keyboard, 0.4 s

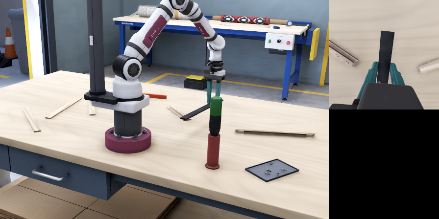R 213 504 1613, 0 100 0, 83 0 -56, 26. Camera 600, 1 32 95, 100 -2 0

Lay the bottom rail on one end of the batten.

> a19 f9 w33 e16 x26
